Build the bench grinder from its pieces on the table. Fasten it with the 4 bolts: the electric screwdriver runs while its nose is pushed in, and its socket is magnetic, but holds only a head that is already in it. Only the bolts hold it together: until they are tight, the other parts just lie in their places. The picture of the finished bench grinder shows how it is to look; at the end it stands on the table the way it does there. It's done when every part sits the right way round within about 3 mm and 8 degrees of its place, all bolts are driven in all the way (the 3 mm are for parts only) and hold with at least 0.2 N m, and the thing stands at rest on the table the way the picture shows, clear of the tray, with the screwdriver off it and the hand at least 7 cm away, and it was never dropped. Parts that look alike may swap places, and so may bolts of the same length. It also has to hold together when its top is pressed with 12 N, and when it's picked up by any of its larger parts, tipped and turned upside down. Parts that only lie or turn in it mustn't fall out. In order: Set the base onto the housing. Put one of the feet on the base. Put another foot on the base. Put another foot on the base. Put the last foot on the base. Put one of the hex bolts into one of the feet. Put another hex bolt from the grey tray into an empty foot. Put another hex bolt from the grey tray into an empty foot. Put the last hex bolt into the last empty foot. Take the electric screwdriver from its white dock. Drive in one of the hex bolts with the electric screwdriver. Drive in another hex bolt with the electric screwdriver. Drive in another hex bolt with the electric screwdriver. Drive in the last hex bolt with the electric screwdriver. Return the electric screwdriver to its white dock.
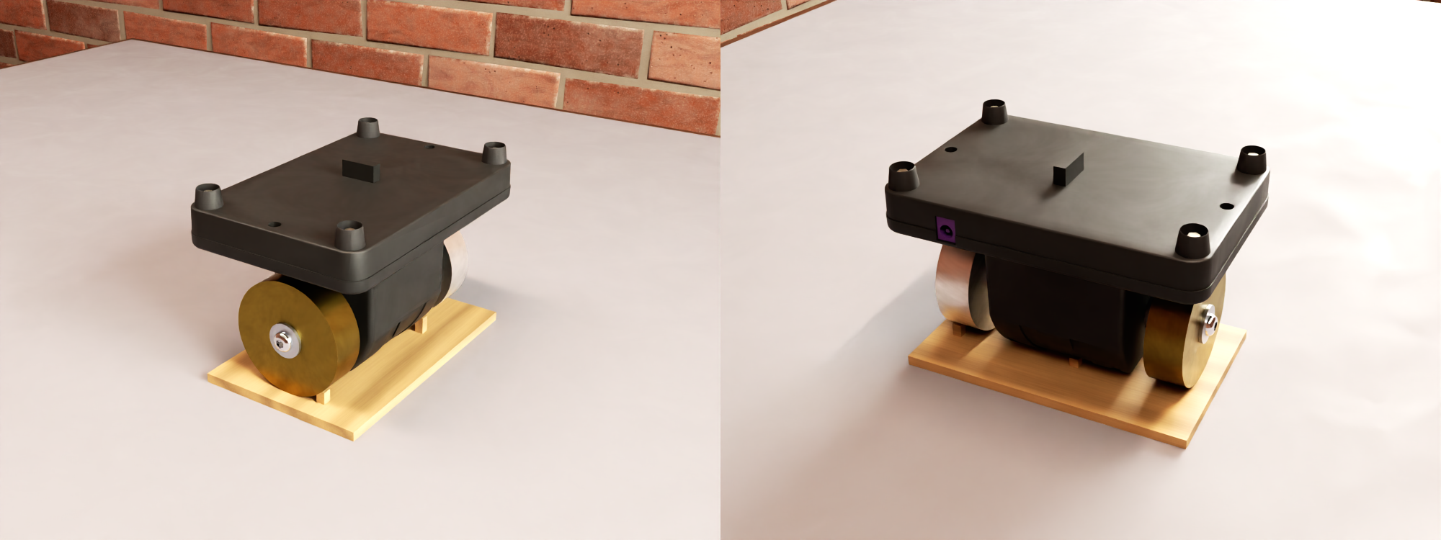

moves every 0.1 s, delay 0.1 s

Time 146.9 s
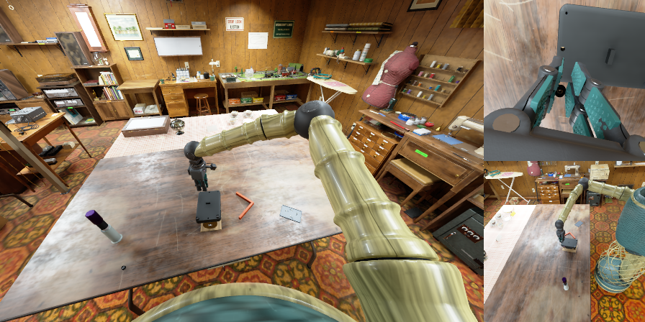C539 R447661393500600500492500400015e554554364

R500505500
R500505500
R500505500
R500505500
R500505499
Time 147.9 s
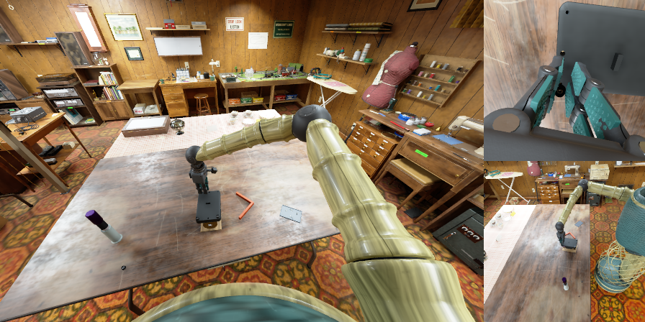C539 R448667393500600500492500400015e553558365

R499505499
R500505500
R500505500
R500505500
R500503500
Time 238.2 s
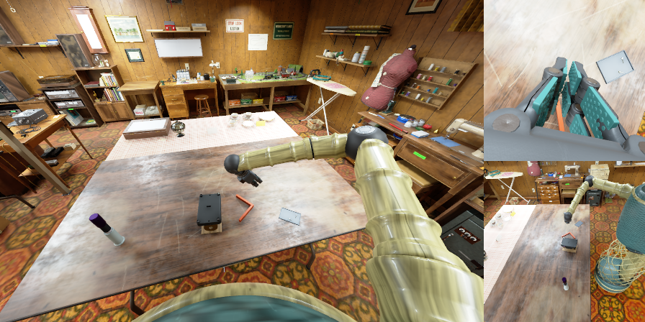C539 R515661403550579535557500418006e595570359

R457493493504471496500
R456492492504471497500e479487504
R458495489505471497500
R459495488505471497500
R460496487506471498500e486489502
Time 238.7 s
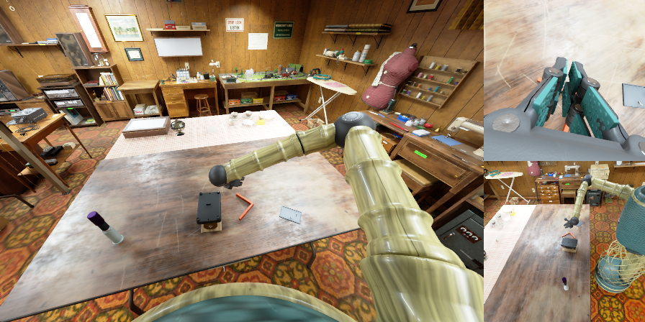C539 R494655398531572562589500455006e585562361

R459498484506471499500
R459499483506471500500e490494502
R458498482506471500500
R460500480506471501500e495497500
R461502477505470501500
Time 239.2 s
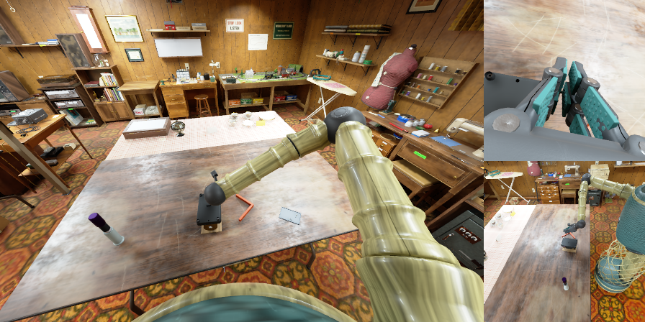C539 R469656388490563577599500514006e577557363

R463504473505471502500e499503500
R462504469505471503500
R465508463504474503500e497512503
R469510460504479503500
R476512459502484503500
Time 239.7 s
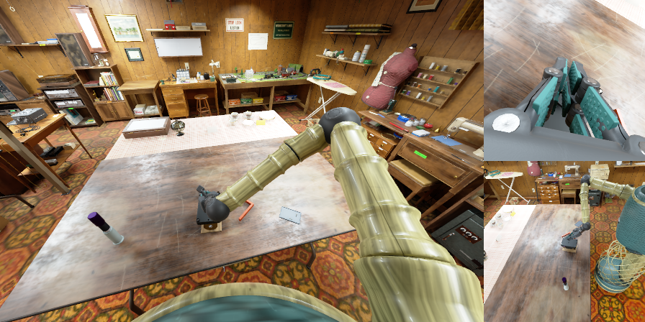C539 R450659370451555568581499559006e573561364

R485513463501490502500e491519503
R493510469500494502500
R499506481500498501500
R501503491
R500502496
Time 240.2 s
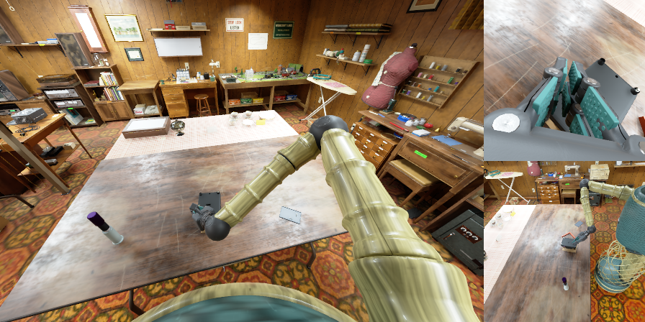C539 R446662356443553563574500567006e569566365

hold
hold
hold
hold
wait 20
R500500499504500503500
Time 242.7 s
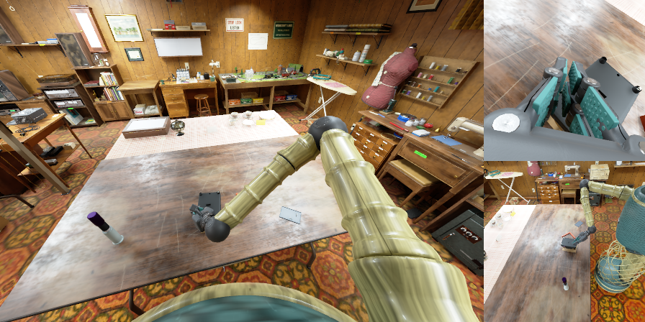C539 R446662356443553563574500567006e569566365

R502501497509500507500
R503502496512500509500
R503502496514500511500
R503502495514501511500
R503502495514501511500
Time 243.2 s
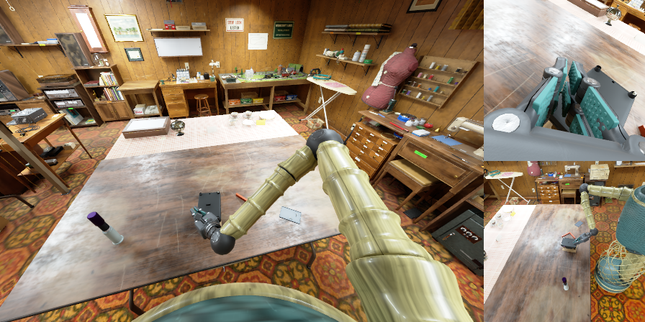C539 R447663354437532571575498567006e570578365

R502503496514500511500
R502504496514500511500
R503504495514500510500
R503504495514500510500
R502504495514500511500
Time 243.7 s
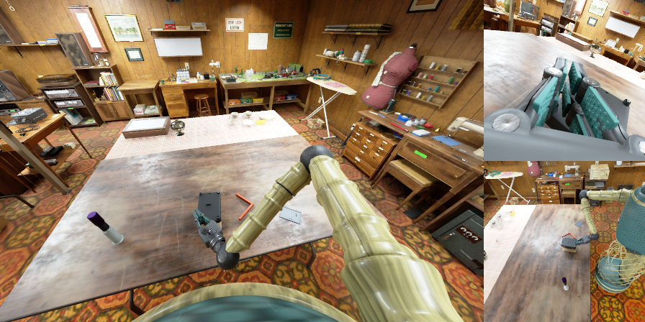C539 R448665352434501575575496566006e568594365

R503505495514500511500
R502505497510500508500
R501506498
R500504499501500501500
hold
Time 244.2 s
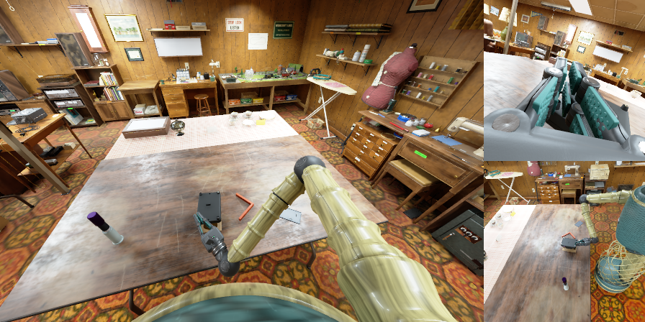C539 R449668351435480574576495565006e564605363

hold
hold
R500500500
Re450460508
hold
hold
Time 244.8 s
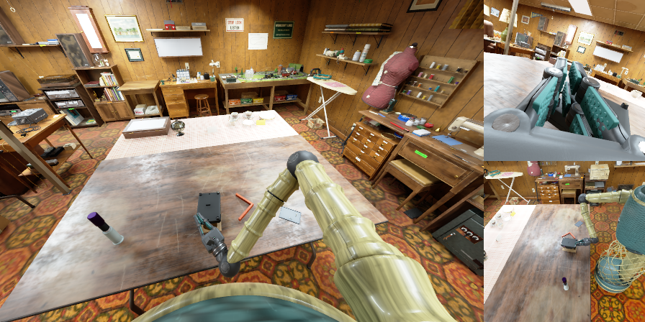C539 R449669351435479573575495566006e552596365

hold
hold
hold
hold
hold
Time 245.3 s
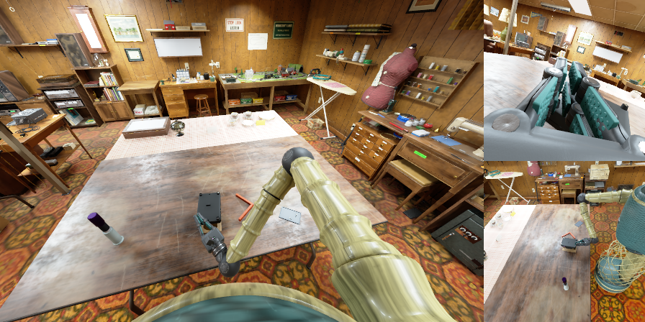C539 R449669351435480574576495565006e552596365

hold
hold
hold
hold
hold
